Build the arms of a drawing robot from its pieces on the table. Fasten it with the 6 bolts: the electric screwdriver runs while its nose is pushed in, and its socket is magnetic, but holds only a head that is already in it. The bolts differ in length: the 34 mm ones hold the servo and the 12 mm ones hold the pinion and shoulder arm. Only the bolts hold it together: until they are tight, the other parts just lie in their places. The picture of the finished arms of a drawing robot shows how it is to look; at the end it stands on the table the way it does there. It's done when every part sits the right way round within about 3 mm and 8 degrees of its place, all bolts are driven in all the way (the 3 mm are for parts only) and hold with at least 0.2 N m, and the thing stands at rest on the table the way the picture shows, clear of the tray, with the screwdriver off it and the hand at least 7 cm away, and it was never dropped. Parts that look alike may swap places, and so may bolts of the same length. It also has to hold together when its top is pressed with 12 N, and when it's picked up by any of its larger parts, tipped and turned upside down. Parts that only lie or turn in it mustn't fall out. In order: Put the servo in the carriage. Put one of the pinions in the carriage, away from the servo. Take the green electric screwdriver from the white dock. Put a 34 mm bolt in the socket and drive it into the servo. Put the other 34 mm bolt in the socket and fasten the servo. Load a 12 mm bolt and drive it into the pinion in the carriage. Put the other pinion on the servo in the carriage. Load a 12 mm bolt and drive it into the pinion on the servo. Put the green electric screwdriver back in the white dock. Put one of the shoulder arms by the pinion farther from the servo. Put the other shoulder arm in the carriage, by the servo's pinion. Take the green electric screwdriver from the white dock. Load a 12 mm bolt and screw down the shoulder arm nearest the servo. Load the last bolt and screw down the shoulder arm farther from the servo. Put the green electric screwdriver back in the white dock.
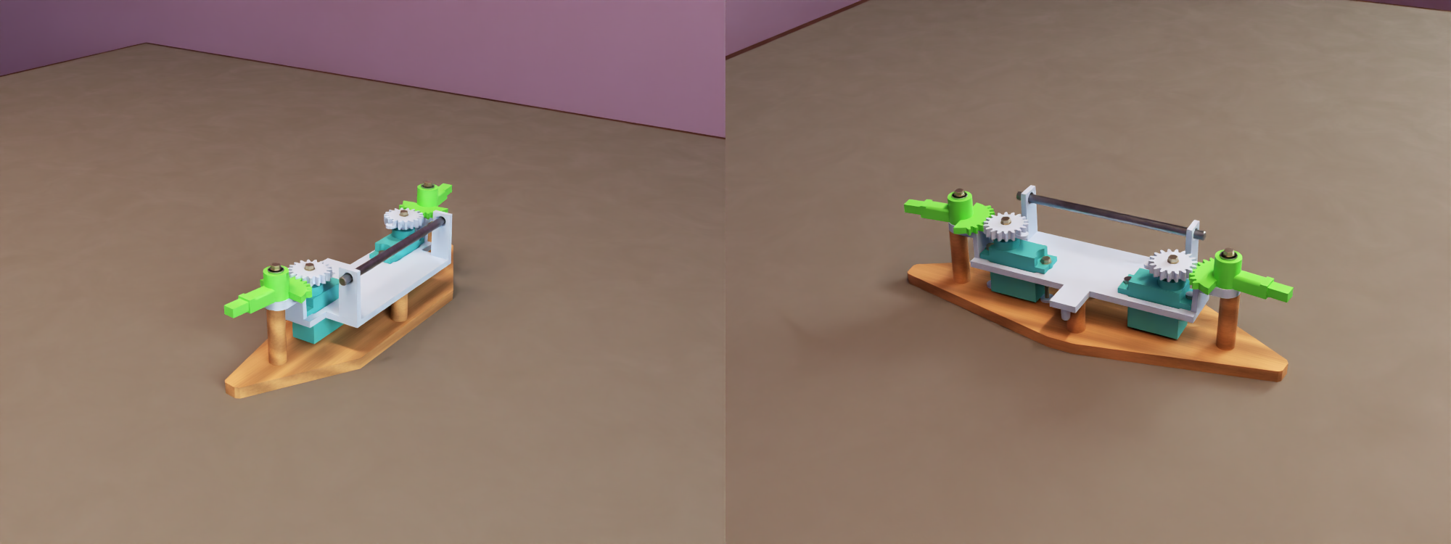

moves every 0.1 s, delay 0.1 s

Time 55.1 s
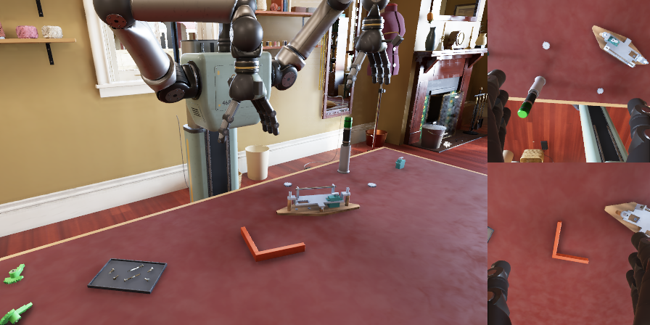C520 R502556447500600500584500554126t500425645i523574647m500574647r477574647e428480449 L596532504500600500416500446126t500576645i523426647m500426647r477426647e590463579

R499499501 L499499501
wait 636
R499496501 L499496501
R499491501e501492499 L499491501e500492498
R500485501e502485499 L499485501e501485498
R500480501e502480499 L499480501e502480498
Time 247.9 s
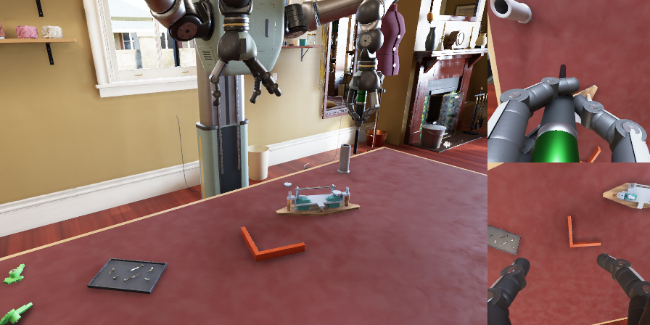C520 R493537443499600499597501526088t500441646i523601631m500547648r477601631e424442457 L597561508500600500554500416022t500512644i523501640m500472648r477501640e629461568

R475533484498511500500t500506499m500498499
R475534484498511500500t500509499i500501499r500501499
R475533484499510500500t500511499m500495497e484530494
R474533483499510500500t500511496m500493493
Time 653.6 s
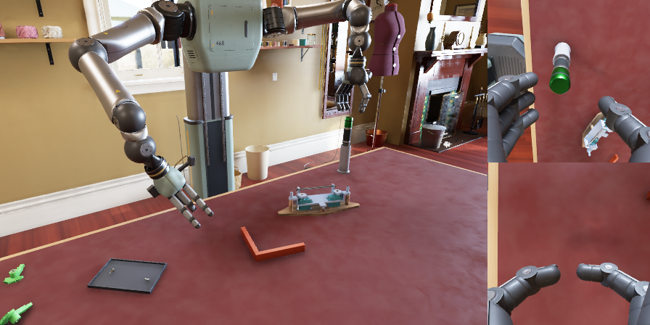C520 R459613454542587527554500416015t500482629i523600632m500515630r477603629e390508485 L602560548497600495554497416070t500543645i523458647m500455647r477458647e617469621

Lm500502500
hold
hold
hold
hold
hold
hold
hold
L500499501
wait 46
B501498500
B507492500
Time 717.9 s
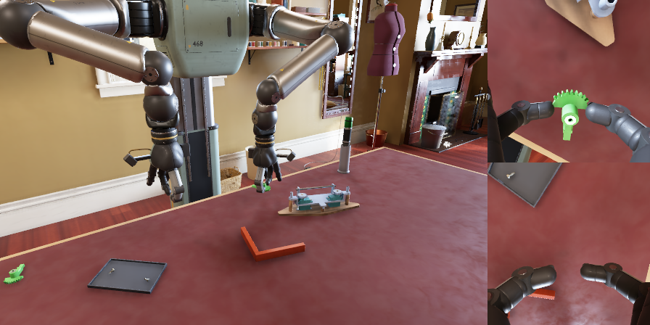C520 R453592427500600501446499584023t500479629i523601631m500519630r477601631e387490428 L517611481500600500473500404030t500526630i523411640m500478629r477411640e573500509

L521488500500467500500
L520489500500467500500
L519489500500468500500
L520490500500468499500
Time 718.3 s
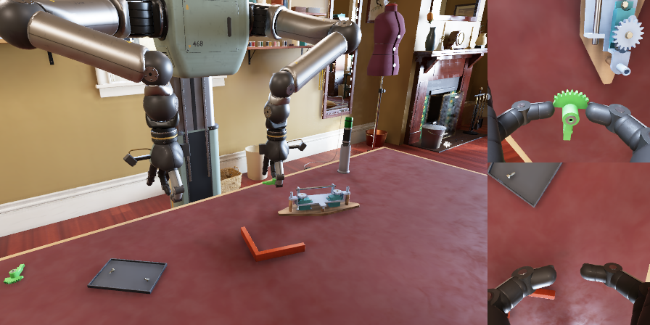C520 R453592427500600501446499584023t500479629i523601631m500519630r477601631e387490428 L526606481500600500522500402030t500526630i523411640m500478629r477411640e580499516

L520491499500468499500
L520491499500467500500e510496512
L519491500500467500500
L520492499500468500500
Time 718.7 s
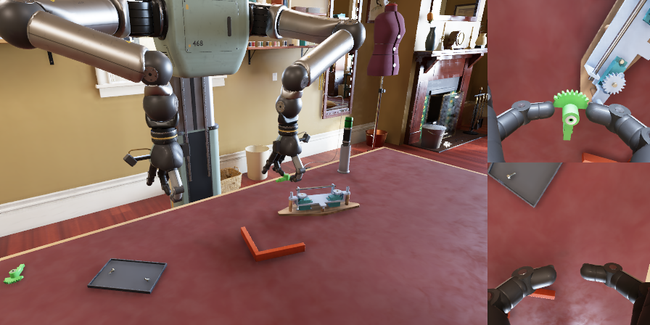C520 R453592427500600501446499584023t500479629i523601631m500519630r477601631e387490428 L535602480500600501566500425030t500526630i523411640m500478629r477411640e585498521

L521494500500468500500
L520494500499468500500
L519494501500468500500
L520494500500468499500
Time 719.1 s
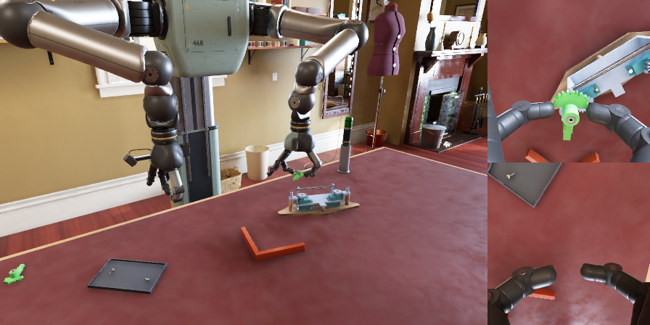C520 R453592427500600501446499584023t500479629i523601631m500519630r477601631e387490428 L545599479500600501596500471030t500526630i523411640m500478629r477411640e589498528

L520495499500468499500
L520496499500468500500e506491506
L520497500500467500500e506487505
L519496499499468500500
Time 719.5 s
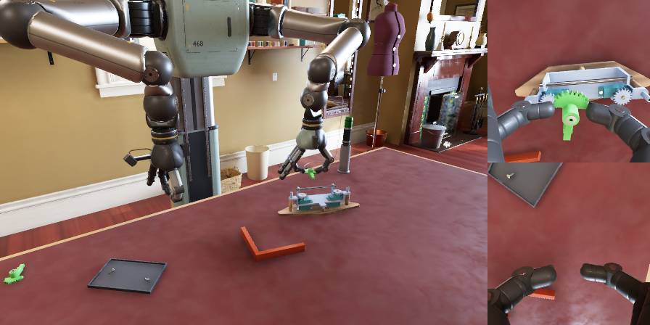C520 R453592427500600501446499584023t500479629i523601631m500519630r477601631e386490428 L552598478500600501599500514030t500526630i523411640m500478629r477411640e592496531

L519497500500468500500
L520498500500467500500
L520499499500467500500
L521500499500467499500
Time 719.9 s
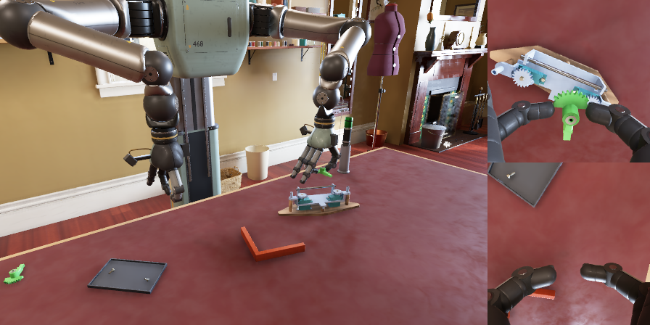C520 R453592427500600501446499584023t500479629i523601631m500519630r477601631e386490428 L561597477500600501581500559030t500526630i523411640m500478629r477411640e594497536

L520501500500468499500e502502506
L520502500499468500500
L520503499499468500500
L520504500500468500500
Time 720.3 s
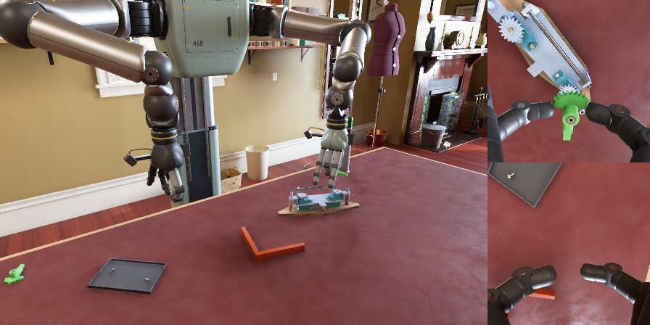C520 R453592427500600501446499584023t500479629i523601631m500519630r477601631e387490428 L570599476500600500544500590030t500526630i523411640m500478629r477411640e595499539

L519505501500469500500
L518507501500472499500
L515510501500476499500
L510512500499484500500
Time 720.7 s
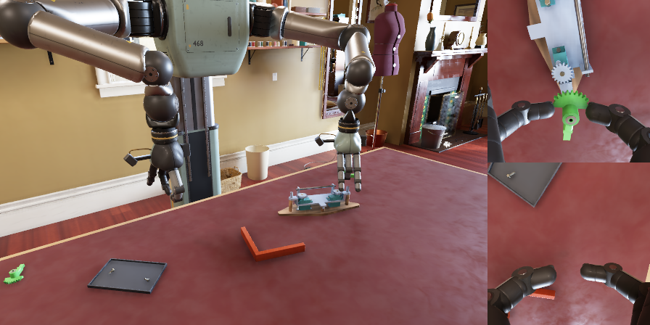C520 R453592427500600501446499584023t500479629i523601631m500519630r477601631e387490428 L578602476500600501502499600030t500526630i523411640m500478629r477411640e595502541

L506512500499491500500e498504497
L502510501500496499500
L500506500
L499503501500500500500
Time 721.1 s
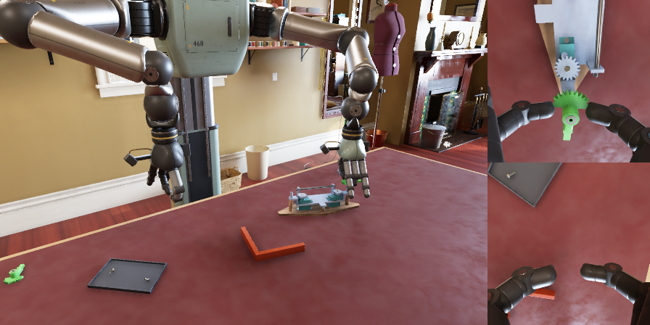C520 R453592427500600501446499584023t500479629i523601631m500519630r477601631e386490428 L579607476501600501493499600030t500526630i523411640m500478629r477411640e594503540

hold
hold
hold
hold
hold
hold
Lm500513494
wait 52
Lt500490495
hold
L499500500501500500500
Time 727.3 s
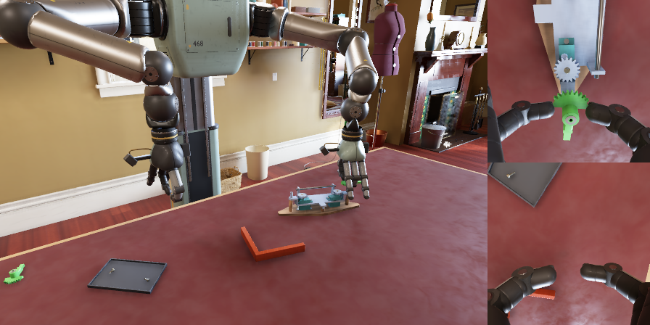C520 R453592427500600501446499584023t500479629i523601631m500519630r477601631e386490428 L579607476500600501493499600030t500526630i523411640m500478629r477411640e594504540

L499501499503500500500
L499502499
L500502500
L500502501
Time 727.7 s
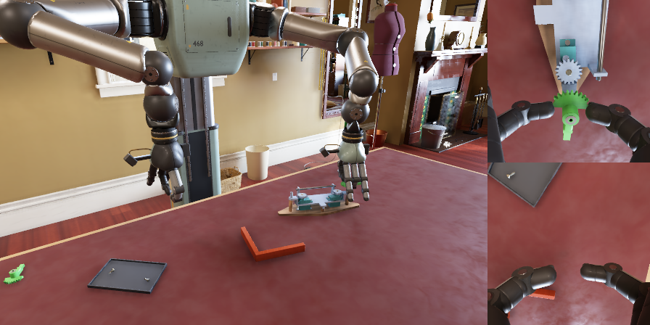C520 R453592427500600501446499584023t500479629i523601631m500519630r477601631e387490428 L579608475500600503493497600030t500526630i523411640m500478629r477411640e593504537

L499502502
L499501501
L500501500
hold
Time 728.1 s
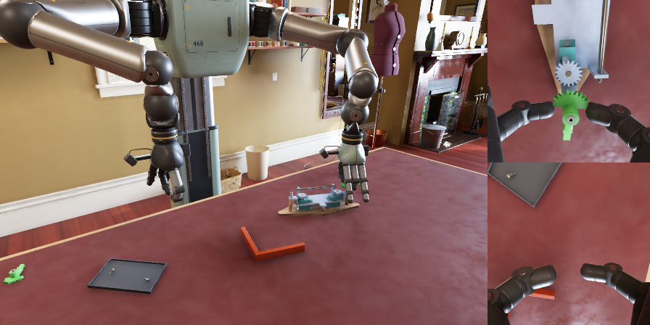C520 R453592427500600500446499584023t500479629i523601631m500519630r477601631e386490428 L579609475501600503493497600030t500526630i523411640m500478629r477411640e592505537

L500500502
hold
L499499502
L498500501
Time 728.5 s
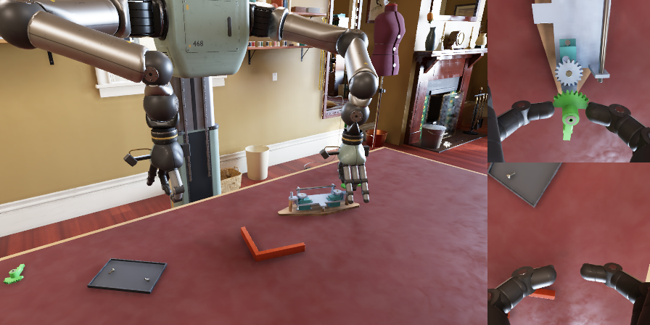C520 R453592427500600501446499584023t500479629i523601631m500519630r477601631e386490428 L579609475501600503493497600030t500526630i523411640m500478629r477411640e592505537

L499500500
L500500500
L501500500
L501501501
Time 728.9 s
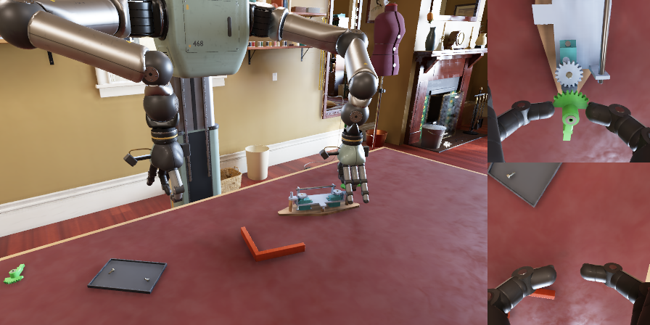C520 R453592427500600501446499584023t500479629i523601631m500519630r477601631e386490428 L579609475501600503493497600030t500526630i523411640m500478629r477411640e592505537

L500501502
L500501502500500498500
L499502502501500496500
L499502501501500494500
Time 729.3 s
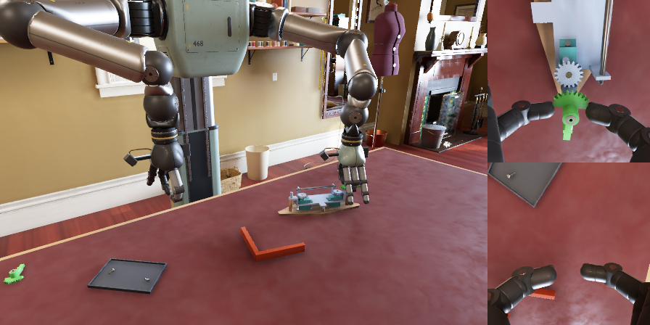C520 R453592427500600501446499584023t500479629i523601631m500519630r477601631e386490428 L579610475503600504493496600030t500526630i523411640m500478629r477411640e592505536

L499502501500500493500
L500502501500500494500
L500502501500500496500
L501501501500499497500
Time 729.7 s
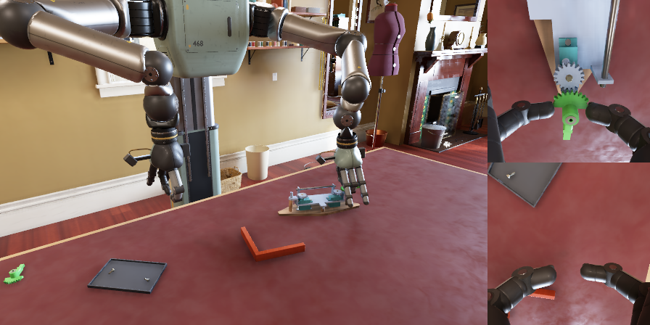C520 R453592427500600501446499584023t500479629i523601631m500519630r477601631e386490428 L579612475512599504493497600030t500526630i523411640m500478629r477411640e590506534

L501500502500498499500
hold
L500500501500501500500
L500500501500503500500
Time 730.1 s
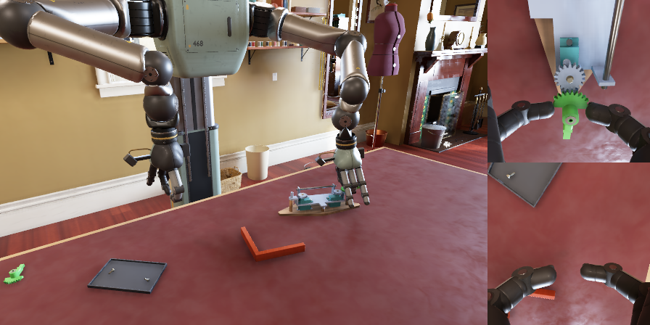C520 R453592427500600501446499584023t500479629i523601631m500519630r477601631e386490428 L579612475513599504492497600030t500526630i523411640m500478629r477411640e590506534

L500499501500503500500
L500499501
L500499501500499500500
L500500501500497500500
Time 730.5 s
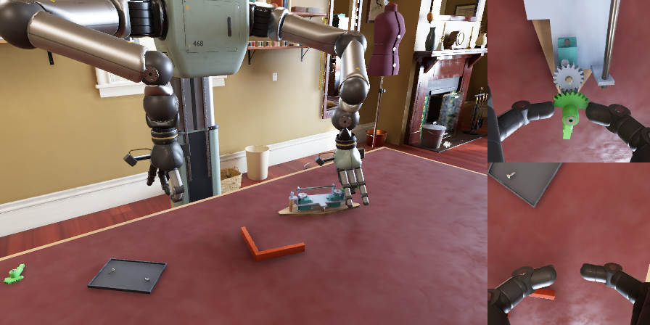C520 R453592427500600501446499584023t500479629i523601631m500519630r477601631e386490428 L579612475513599504494496600030t500526630i523411640m500478629r477411640e590506534

L501500501500496500500
L501500501499499500500
L500500501499502500500m500513495
L499500501500504500500
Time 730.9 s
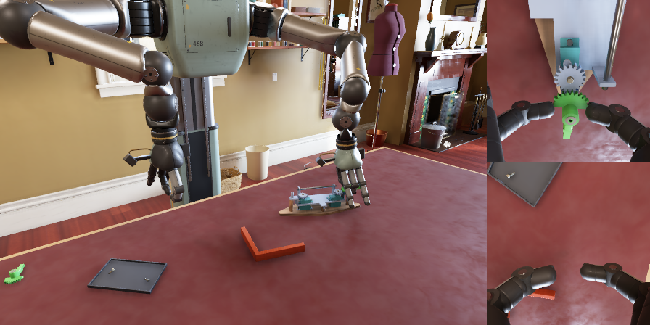C520 R453592427500600501446499584023t500479629i523601631m500519630r477601631e386490428 L580612475513599504493497600030t500526630i523411640m500478630r477411640e590507534

L499500501500504500500
Lm500513494
L500500502500498501500
L500500502500495503500
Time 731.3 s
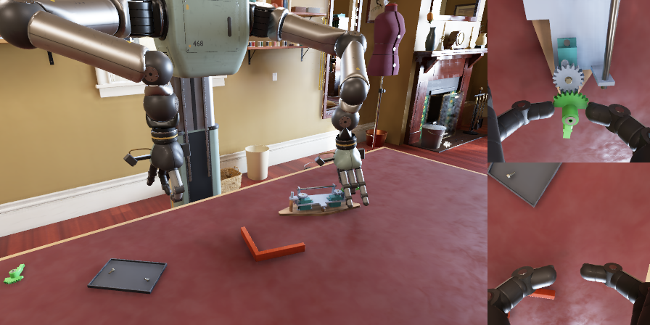C520 R453592427500600501446499584023t500479629i523601631m500519630r477601631e387490428 L580612475511599504493497600030t500526630i523411640m500478630r477411640e590506534

L500500501500495504500
L499500501500498505500
L499499501499502505500
L499499501499505505500
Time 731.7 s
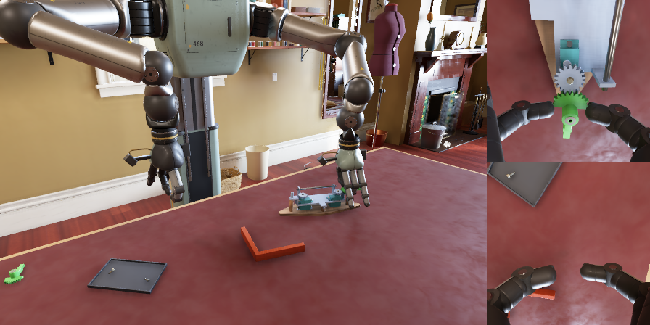C520 R453592427500600501446499584023t500479629i523601631m500519630r477601631e386490428 L579612475505600504492497600030t500526630i523411640m500478630r477411640e591507536

L499499501500505505500
L499500501500502503500
L499500501500498501500
L499500501500495500500
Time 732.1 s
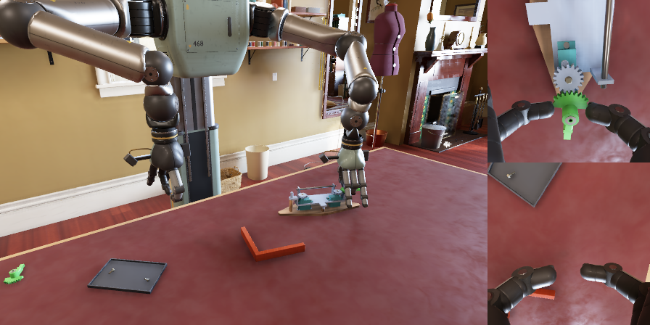C520 R453592427500600501446499584023t500479629i523601631m500519630r477601631e386490428 L579613475500600504494496600030t500526630i523411640m500478630r477411640e591507537

L499499501500495500500
L499499501500499500500
L499499501500502500500
L500500500
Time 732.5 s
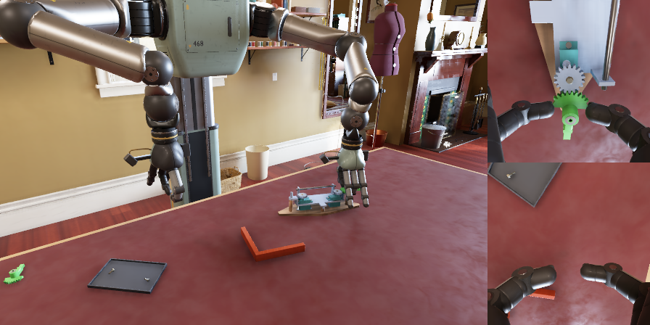C520 R453592427500600501446499584023t500479629i523601631m500519630r477601631e386490428 L579613475500600504492496600030t500526630i523411640m500478630r477411640e591507537

L500500500499501500500
L500500501
L500500501
L500501501
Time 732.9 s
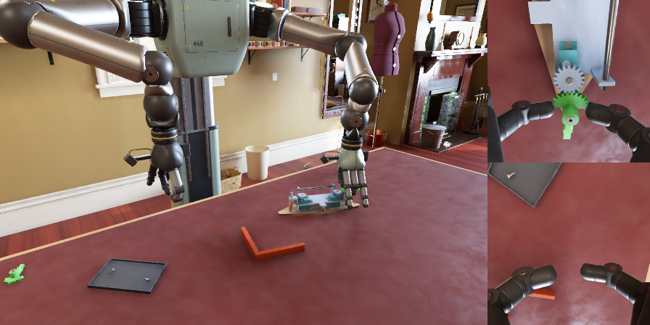C520 R453592427500600501446499584023t500479629i523601631m500519630r477601631e386490428 L579613475500600503493497600030t500526630i523411640m500478630r477411640e591507537

hold
hold
L500500501
L500501501
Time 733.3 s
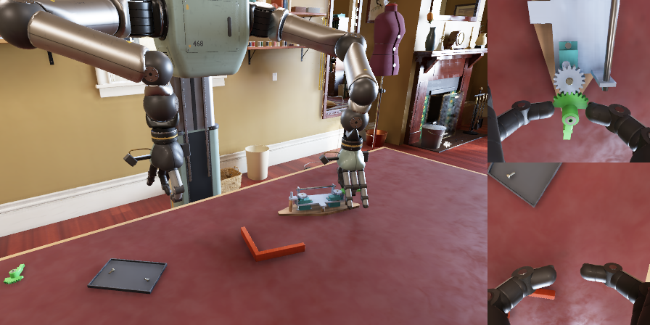C520 R453592427500600501446499584023t500479629i523601631m500519630r477601631e386490428 L579613475500600503493497600030t500526630i523411640m500478630r477411640e591508537

hold
hold
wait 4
L500501502t500494497m500508497
Lt500499500m500502500
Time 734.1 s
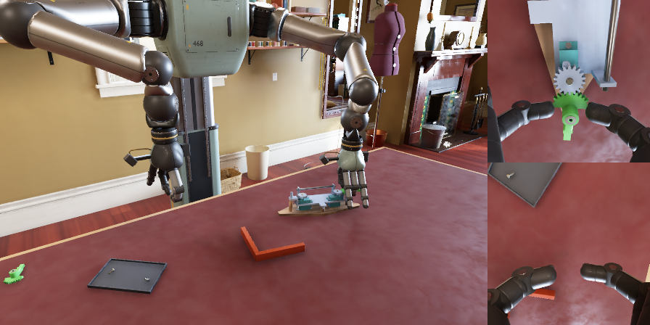C520 R453592427500600501446499584023t500479629i523601631m500519630r477601631e387490428 L579614475500600503493497600030t500526630i523411640m500478630r477411640e591508537

Lt500501500m500499500
hold
hold
Lt500501500
Lt500504500m500496500
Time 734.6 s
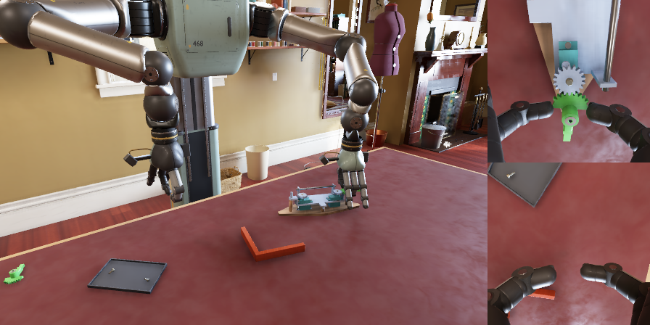C520 R453592427500600501446499584023t500479629i523601631m500519630r477601631e387490428 L579614475500600503493497600032t500527630i523411640m500477630r477411640e591508537

Lt500508501i500496497m500492501r500496497
Lt500506500i500491493r500491493
Lt500503499
Lt500500499i500494495r500494495
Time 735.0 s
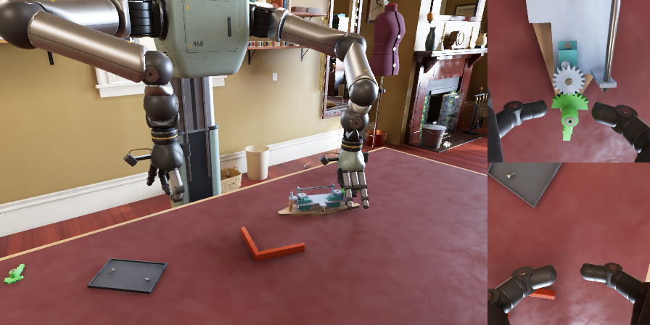C520 R453592427500600501446499584023t500479629i523601631m500519630r477601631e386490428 L579614475500600503493497600044t500533629i523407637m500470631r477407637e591508537

hold
L500498501i500496497r500496497
L500496501i500495496r500495496
L500493501i500490491
L500487501i500492493r500496497
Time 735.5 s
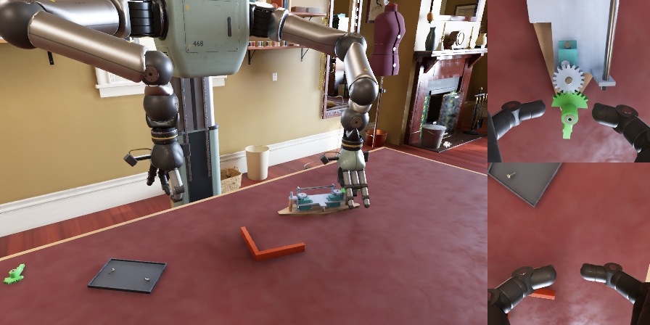C520 R453592427500600501446499584023t500479629i523601631m500519630r477601631e386490428 L579613475500600503493497600045t500532629i523404635m500470631r477404635e592507537

L499482501r500496497e502489498
L499483501i500497498r500496497
L499488501i500496496r500496496
Li500498498
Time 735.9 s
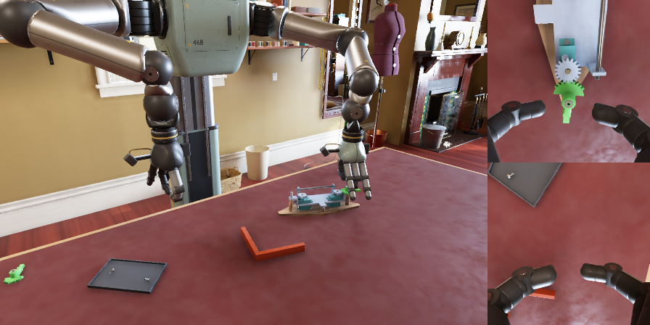C520 R453592427500600501446499584023t500479629i523601631m500519630r477601631e387490428 L579606476500600503493497600045t500532629i523399631m500470631r477400632e593503538

Lr500497497
hold
hold
hold
hold
hold
hold
hold
hold
hold
hold
hold
L500499501
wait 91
Rm500501500
R497500500500502500500
R491501499500505500500
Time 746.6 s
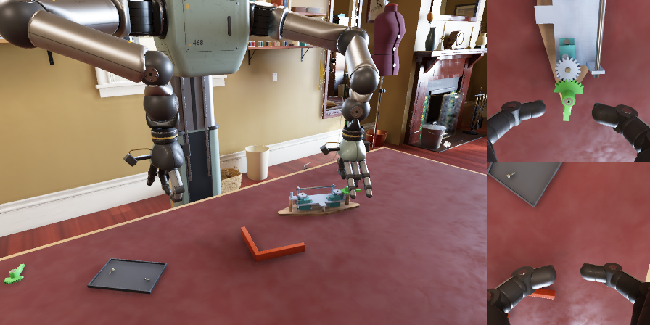C520 R453592427500600501446499584023t500479629i523601631m500519631r477601631e386490428 L579606475500600503493497600045t500532629i523398629m500470631r477398629e593503538

R482503496500511500500t500498500m500502500
R472505492500517500500t500499500m500501500
R464506488500523500500t500497500m500503500
R458507487500527500500t500499500m500499500
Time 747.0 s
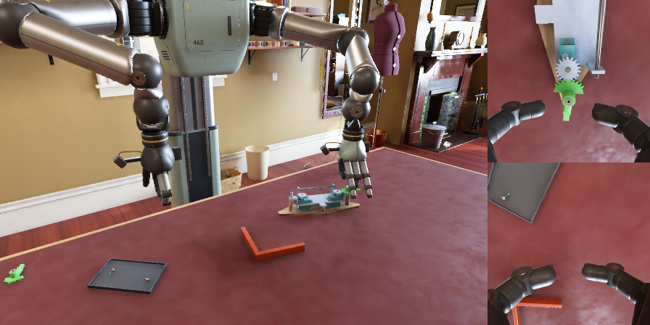C520 R444594424500600501464499593025t500478629i523601631m500521631r477601631e377490433 L579606475500600503493497600045t500532629i523398629m500470631r477398629e593503538

R456508486499528500500t500496500m500503500
R455508485499528500500t500499500m500501500
R455509485500528500500t500497500m500504500
R455510485500529500500m500501500
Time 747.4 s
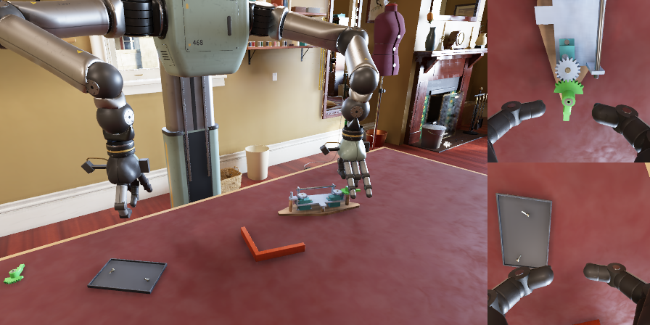C520 R422598417500600501510499599030t500475628i523601631m500523631r477601631e363489441 L579606475500600503493497600045t500532629i523398629m500470631r477398629e593503538

R455511485500529500500t500497501m500503500
R455510486500528500500t500497501
R454509486499528500500m500503500
R454509486499529500500t500497500
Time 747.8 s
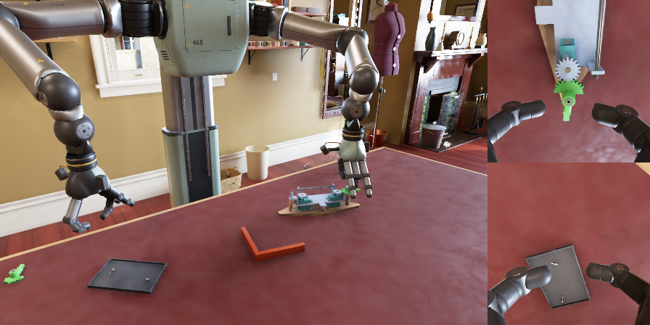C520 R405603412500600501547499588035t500473629i523601631m500526631r477601631e355488449 L579606475500600503493497600045t500532629i523398629m500470631r477398629e593503538

R455509485500529500500m500502500
R456508484500528500500t500495500m500505500
R456507484500528500500t500495500
R455507485499529500500
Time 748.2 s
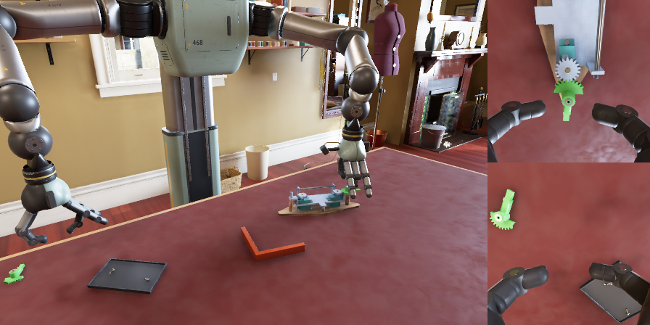C520 R385607405501600501580499560043t500469629i523601631m500530631r477601631e351488452 L579606475500600503493497600045t500532629i523398629m500470631r477398629e593503538

R458509487499527500500
R463512489500523500500
R474513492500517500500
R483512495500512501500
